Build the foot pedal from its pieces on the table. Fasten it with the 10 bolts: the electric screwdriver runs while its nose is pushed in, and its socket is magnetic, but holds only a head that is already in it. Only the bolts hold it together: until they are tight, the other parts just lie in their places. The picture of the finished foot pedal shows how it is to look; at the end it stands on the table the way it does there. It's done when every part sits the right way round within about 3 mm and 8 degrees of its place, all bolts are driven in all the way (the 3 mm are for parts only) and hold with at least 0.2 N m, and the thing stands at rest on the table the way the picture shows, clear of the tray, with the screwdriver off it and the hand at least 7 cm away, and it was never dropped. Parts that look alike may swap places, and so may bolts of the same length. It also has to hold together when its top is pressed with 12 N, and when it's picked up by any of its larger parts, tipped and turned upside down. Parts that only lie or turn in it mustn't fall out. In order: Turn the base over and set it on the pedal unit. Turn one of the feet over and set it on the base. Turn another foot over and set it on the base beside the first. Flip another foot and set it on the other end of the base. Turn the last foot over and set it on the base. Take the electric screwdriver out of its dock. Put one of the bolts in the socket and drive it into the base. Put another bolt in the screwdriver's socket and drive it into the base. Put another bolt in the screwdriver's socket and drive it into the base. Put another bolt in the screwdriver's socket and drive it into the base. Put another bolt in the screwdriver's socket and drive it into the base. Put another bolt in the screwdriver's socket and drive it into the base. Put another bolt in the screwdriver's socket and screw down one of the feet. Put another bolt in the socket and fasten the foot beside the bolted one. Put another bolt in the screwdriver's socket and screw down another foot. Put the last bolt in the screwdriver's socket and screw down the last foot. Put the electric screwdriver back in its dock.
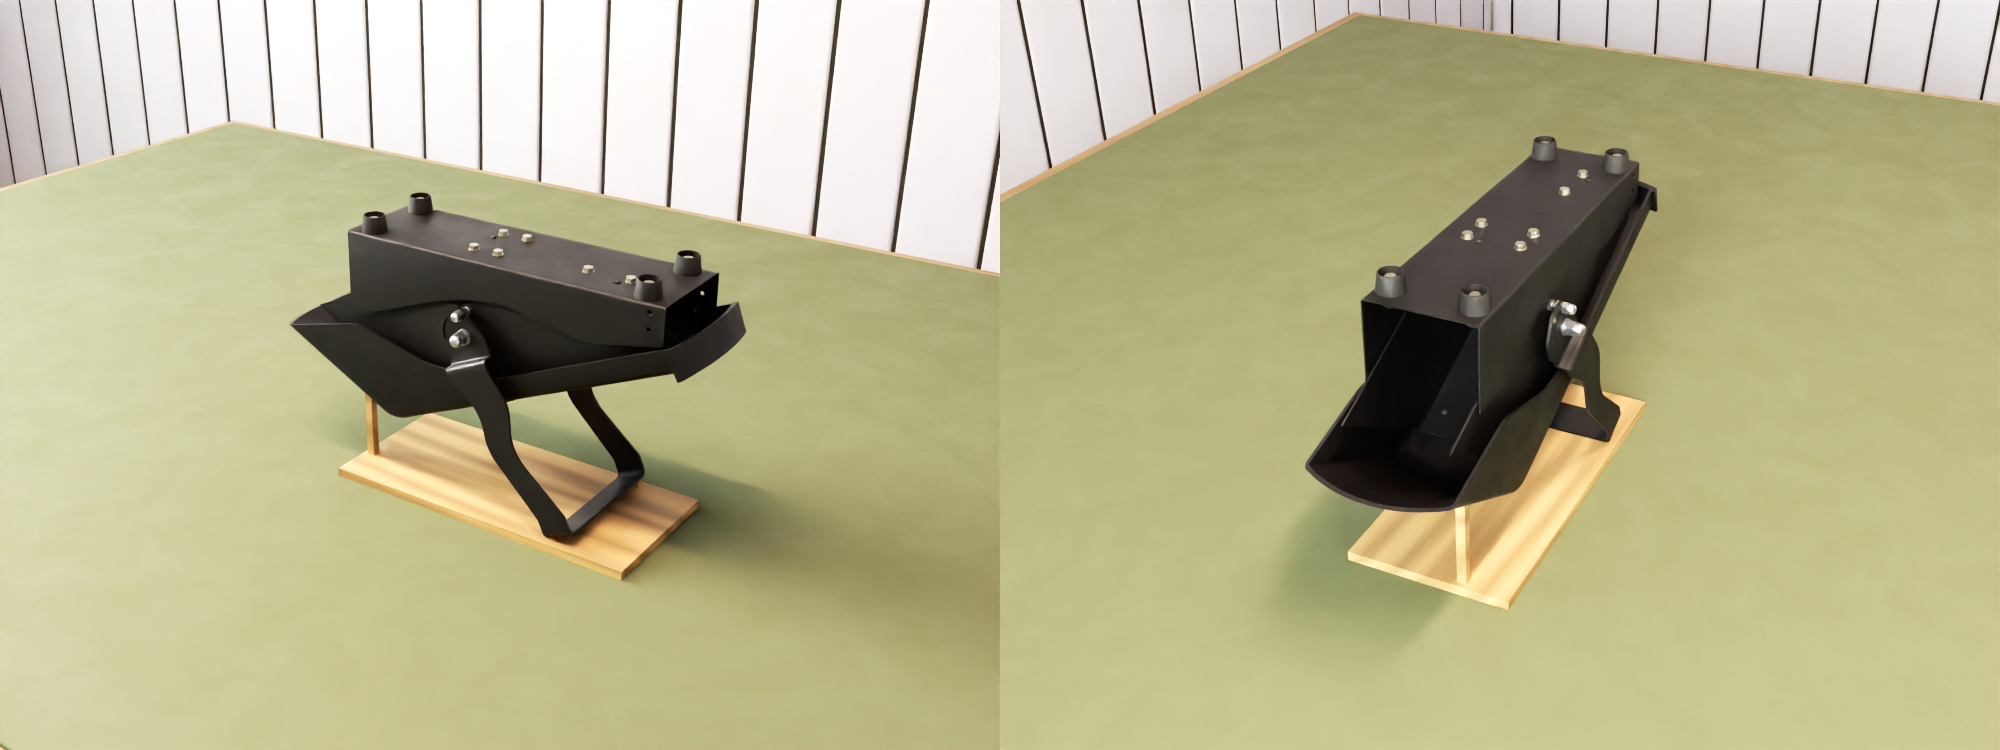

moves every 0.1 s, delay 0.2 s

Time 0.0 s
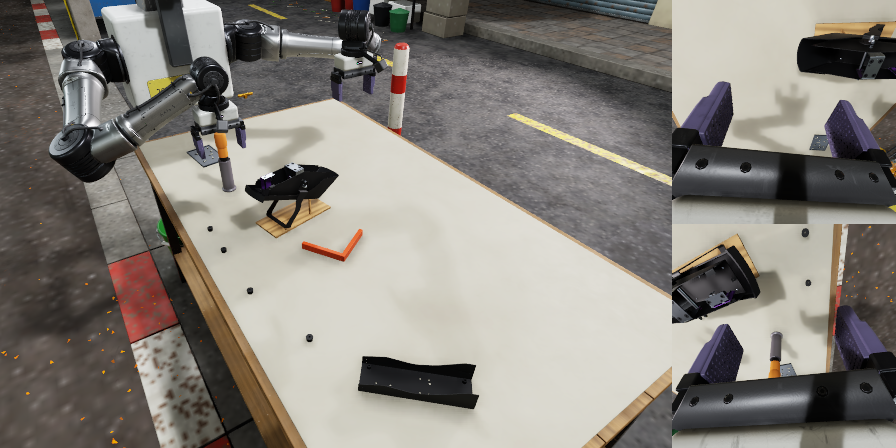C537 R430624490500600500416500447094e361612462 L513610544501600500416501446094e523598617

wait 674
R500501500 L500501500e500495503
Re497496501
hold
Re497495501
hold
Re497493501 Le499493503
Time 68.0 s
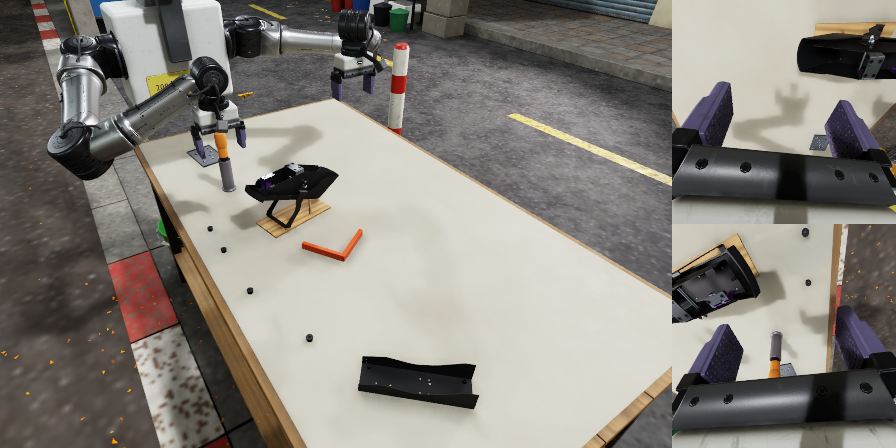C537 R430624490500600500416500447094e360611462 L513610544501600500416501446094e523595619

Le499492503
Re496491502 Le499489504
Re496493502 Le499489504
Re495491502 Le499487505
Re495491502 Le499487505
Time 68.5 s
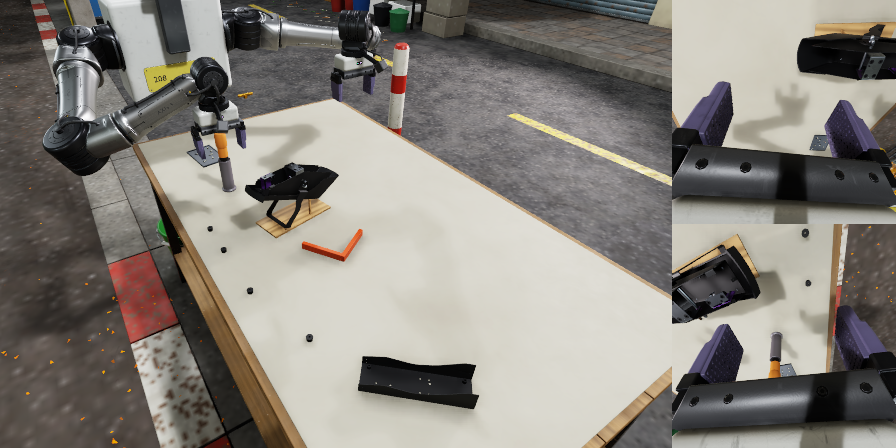C537 R430624490500600500416500446094e358607463 L513610544501600500416501446094e523590621

Re495490502 Le499486505
Re495490503 Le499485504
Re495490503 Le498485504
Re495489503 Le498484504
Re495488503 Le498484504
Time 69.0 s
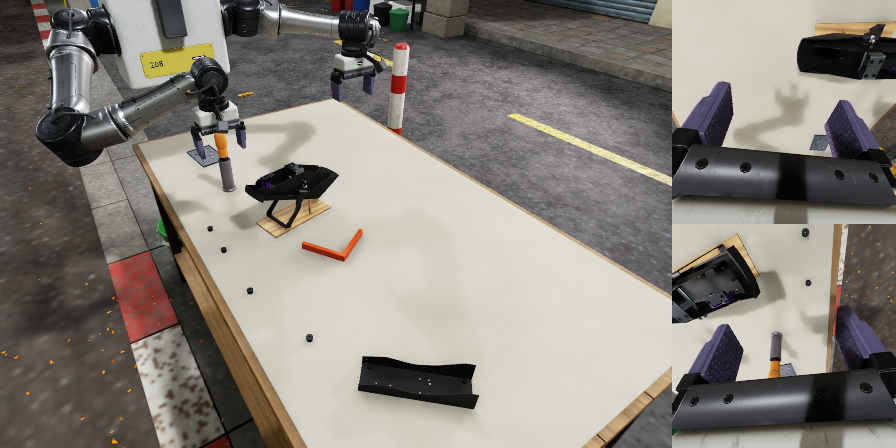C537 R430624490500600500416500446094e356601464 L513610544501600500416501446094e522582623

Re495488503 Le498483504
Re496488504 Le498483503
Re496487504 Le498483503
Re496487504 Le498483502
Re496487504 Le498483502
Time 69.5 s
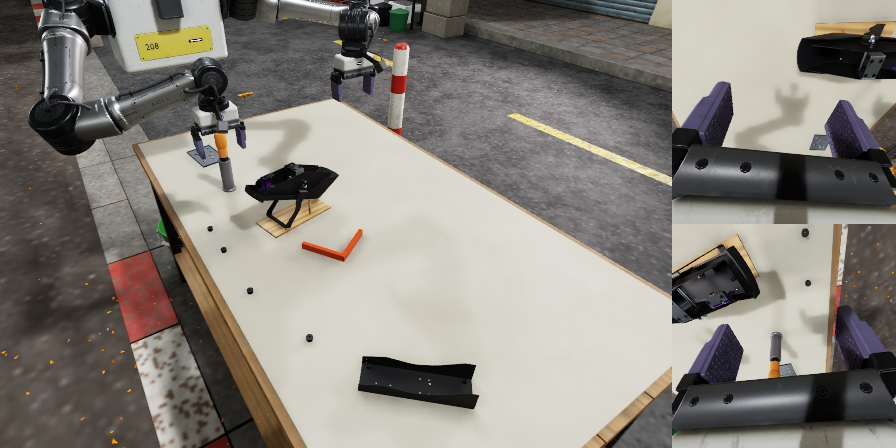C537 R430624490500600500416500446094e354596466 L513610544501600500416501446094e521575624

Re496486505 Le498483501
Re496486505 Le498483501
Re496486505 Le498484501
Re497486505 Le498484500
Re497486505 Le498484500
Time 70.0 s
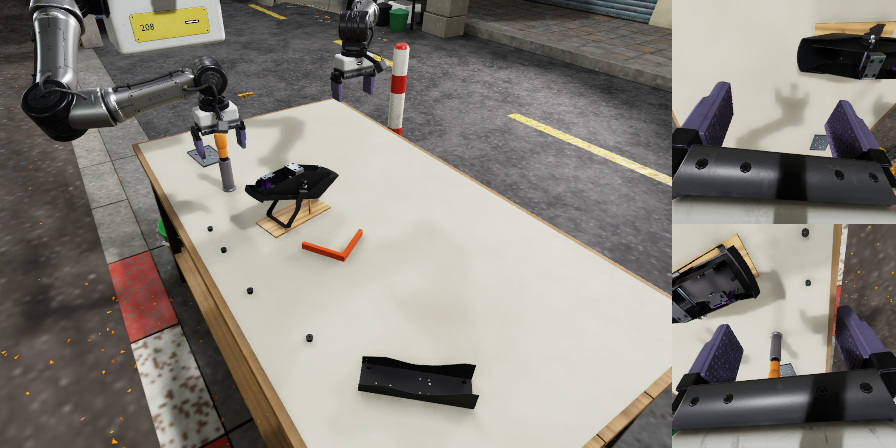C537 R430624490500600500416500446094e352589468 L513610544501600500416501446094e520566625

Re497486505 Le498485500
Re498487505 Le498486499
Re498487505 Le498486499
Re498488505 Le498487499
Re499488505 Le498487499
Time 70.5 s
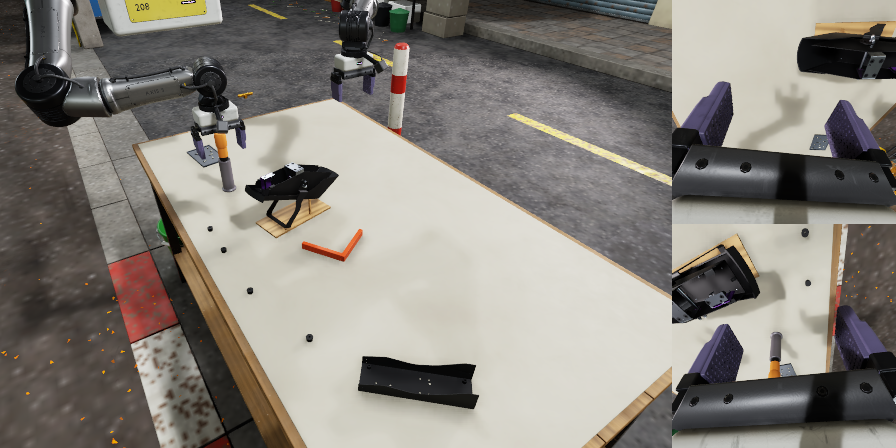C537 R430624490500600500416500447094e351582470 L513611544501600500416501446094e519558625

Re499489504 Le498488499
Re499489504 Le498489499
Re499489504 Le498490499
R500499500 L500499500
Re500491503 Le498491499
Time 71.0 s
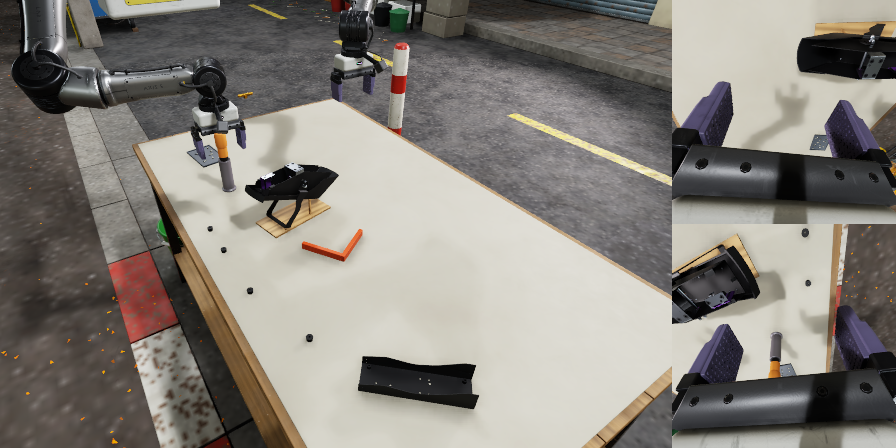C537 R430624490500600500416500446094e350574473 L513611544501600500416501446094e518550624

hold
Re500490504 Le498491499
hold
Re500492503 Le499493499
hold
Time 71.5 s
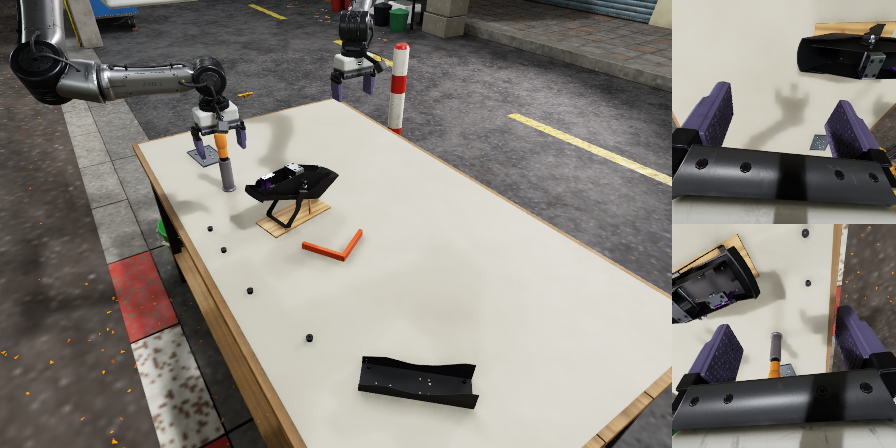C537 R430624490500600500416500446094e350570475 L513610544501600500416501446094e517547624

hold
hold
hold
hold
R500499500
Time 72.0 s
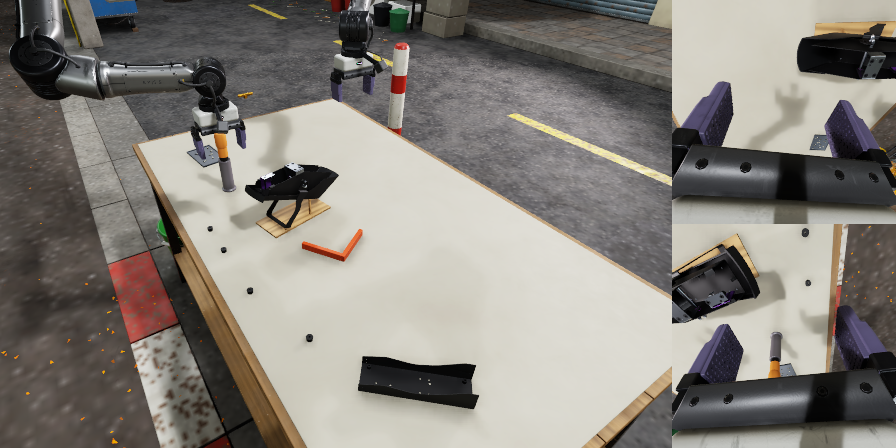C537 R430624490500600500416500446094e350569475 L513611544501600500416501446094e517546624

L500499500
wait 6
B502500500
B506500500
B512500500
B519500500
B526500500
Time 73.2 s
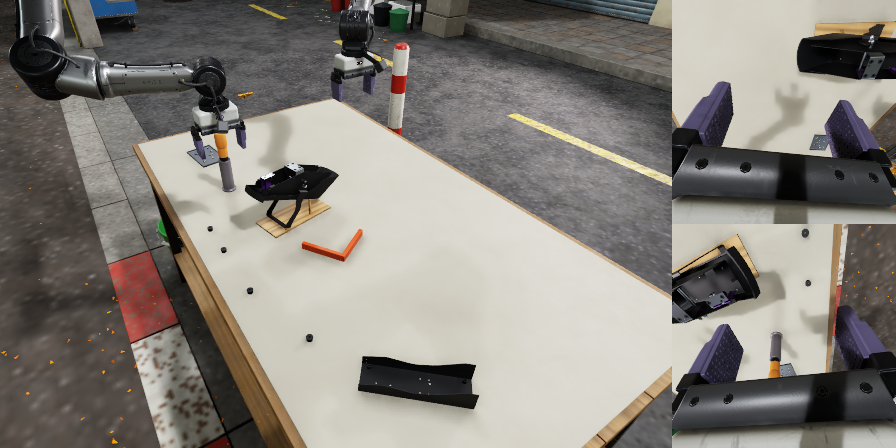C537 R430624490500600500416500446094e351569474 L513610544501600500416501446094e518546623

B532500500
B537499499
B543499499
B548500499
B553500500
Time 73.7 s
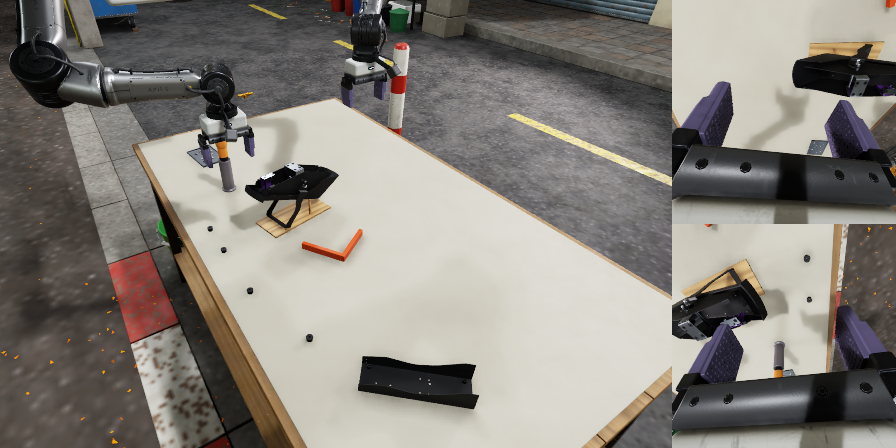C537 R439624475500600500416500447094e361569458 L522610529501600500416501446094e528546606

B557500500
B561500500
B564499499
B567499499
B570500499
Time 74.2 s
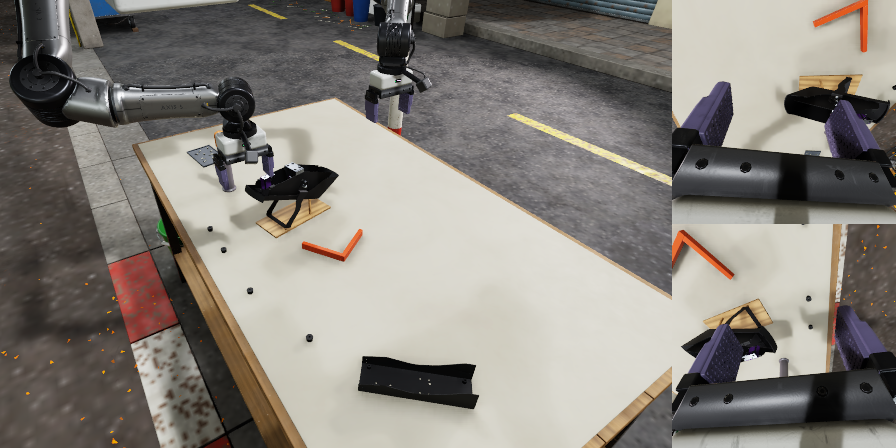C537 R453624453500600500415500447094e373569438 L536610506501600500416501446094e541546586

B572500499
B573500499
B574500499
B574500500
B575500500
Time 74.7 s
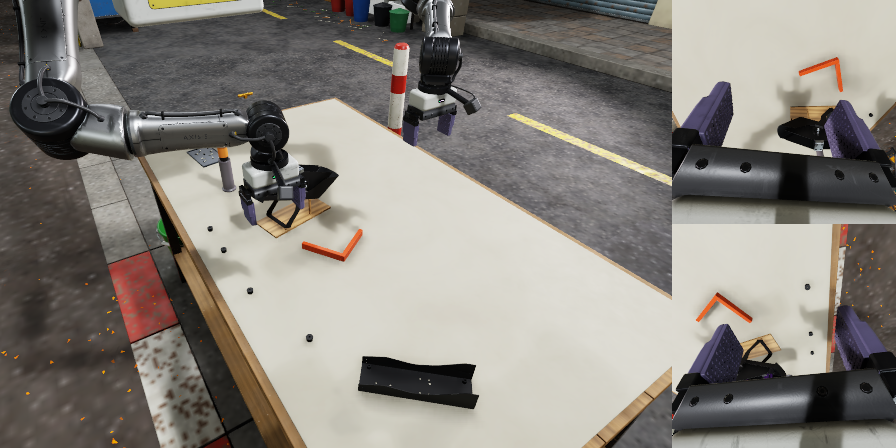C537 R475624417500600500415500447094e397569399 L558610470501600500416500446094e565546547

B574500499
B572500499
B570500499
B568500500
B565500500
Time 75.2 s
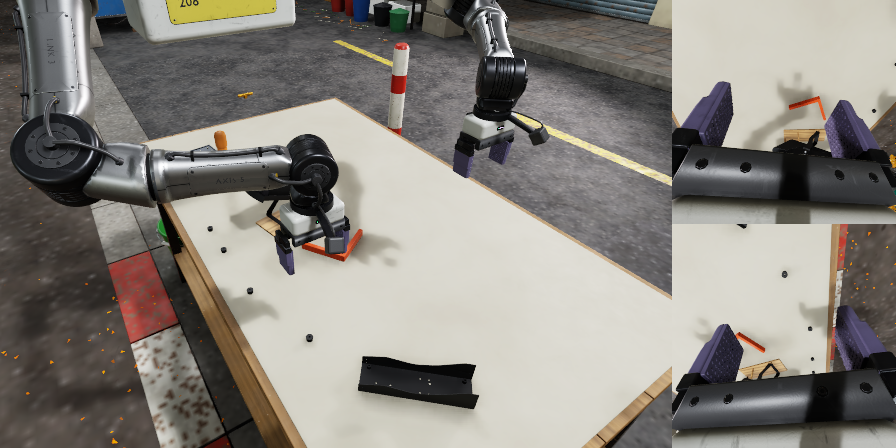C537 R494624386500600500415500447094e414569372 L577610440501600500415501447094e582546519

B562500499
B558500499
B553500499
B548500500
B544501500
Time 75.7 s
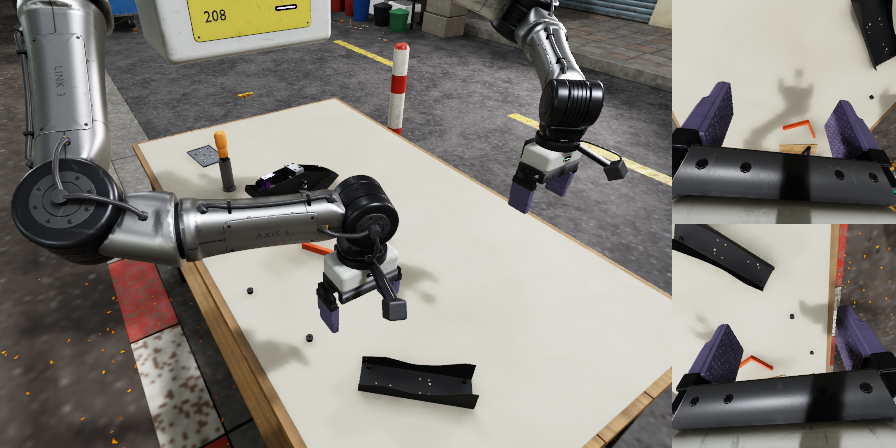C537 R512624357500600500415500447094e432569343 L595610410501600500415501447094e600546490

B539501500
B533500499
B527499499
B520500500
B514501500
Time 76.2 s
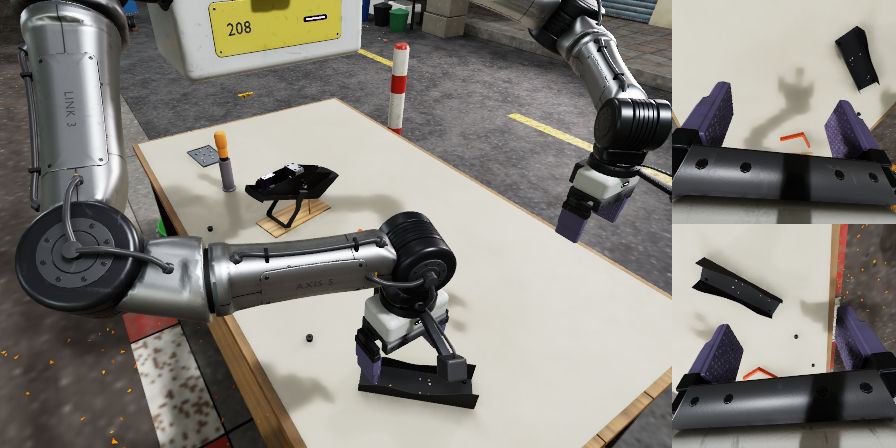C537 R524624338500600500415500447094e444569324 L608610391501600500415501447094e612546471

B508500500
hold
hold
hold
hold
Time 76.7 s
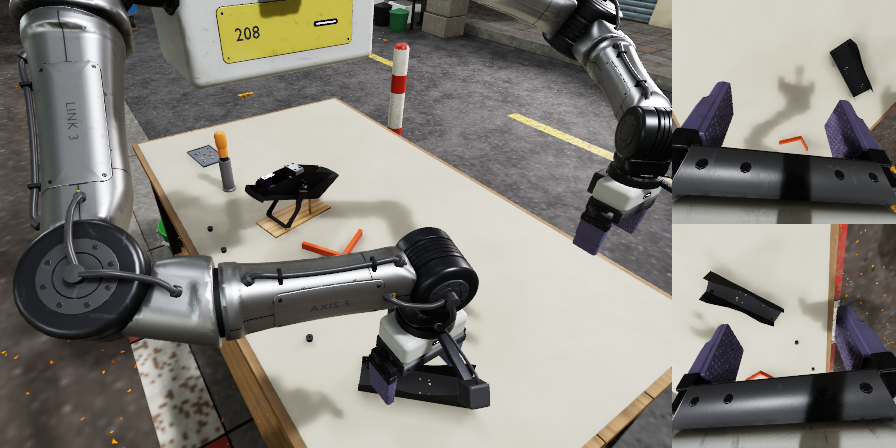C537 R527624332500600500415500447094e447569319 L611610385501600500415500447094e616546465

hold
hold
hold
hold
hold
hold
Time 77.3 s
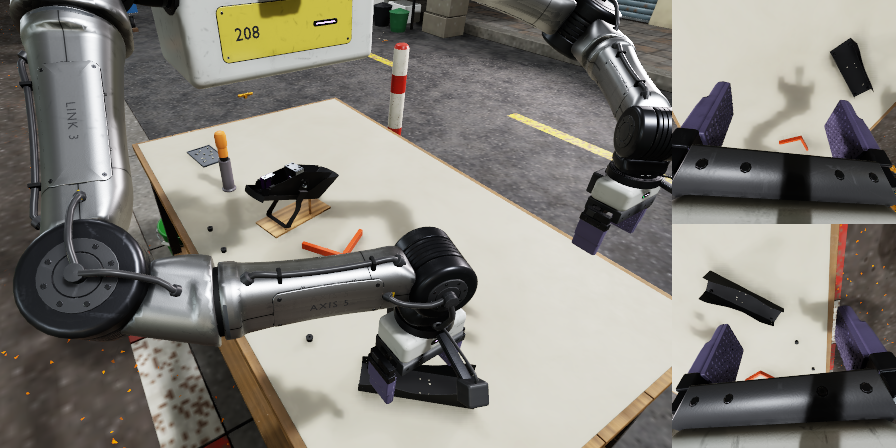C537 R527624332500600500415500447094e447569319 L611610385501600500415501447094e616546465

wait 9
L499501500500500500496
L496504499500498500500
L490509498500496500500
L481518495500493500500
L472526493500489500500
L467531492500487500500
L466532492500486500500
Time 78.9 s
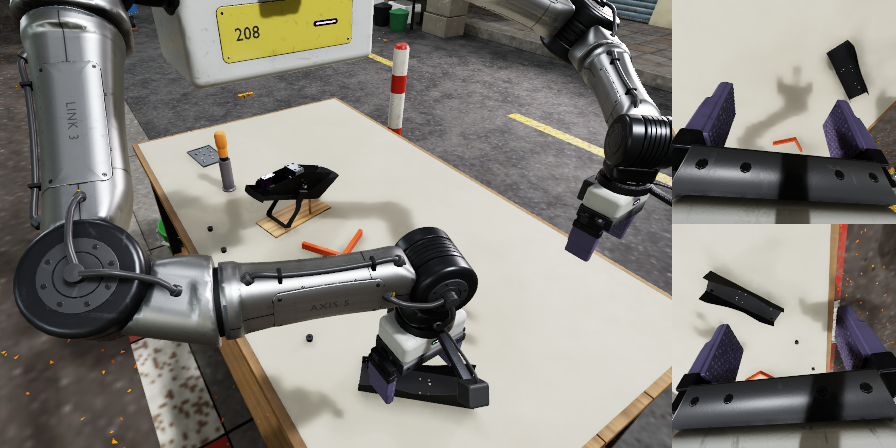C537 R527624333500600500415500447094e447569319 L605616384501600500420501440090e614551462

L464534492500485500500
L463535491500485500500
L462535490500485500500
L462535490500485500500
L463536491500485500500
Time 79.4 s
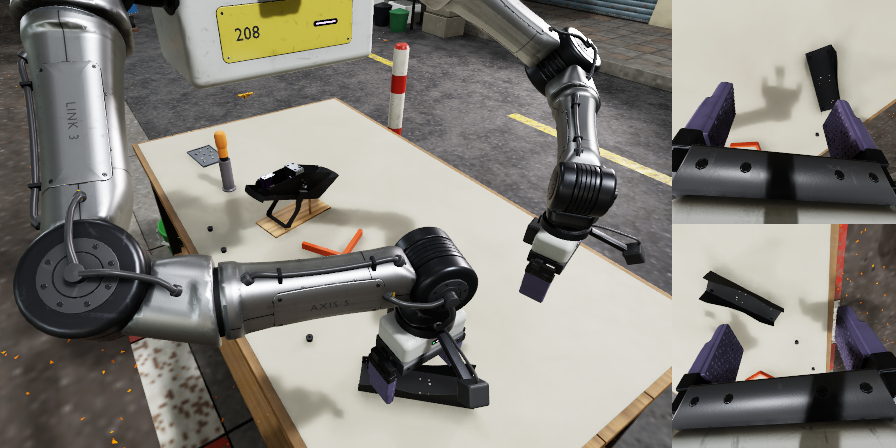C537 R527624332500600500415500447094e447569319 L586634380501600500439501421090e606567454

L463537491499485500500
L462537490499485500500e474527484
L462536490500485500500
L464535491500485500500
L466534493500486500500
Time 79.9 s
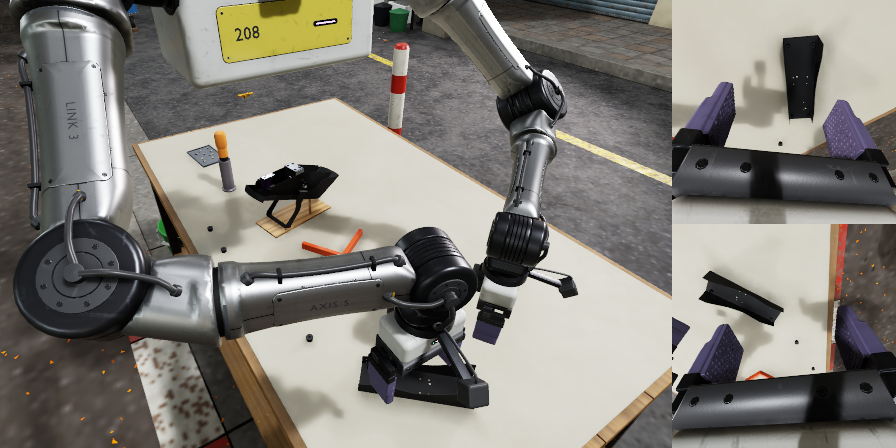C537 R527624333500600500415500447094e447569319 L567651375500600500461500408090e595579448

L474532495500489499500
L483528496500493500500
L493526498499497500500
L498523499
L500516499500500500500
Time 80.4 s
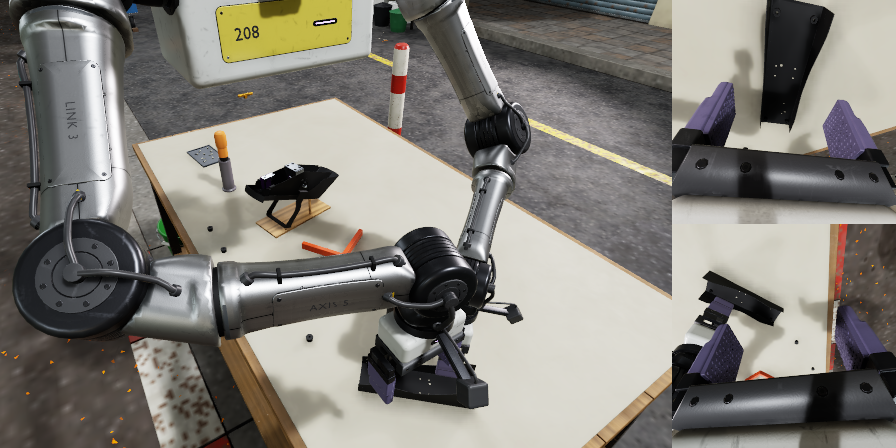C537 R527624332500600500415500447094e447569319 L552669372500600501482501402090e580591442

L500509499
hold
hold
hold
hold
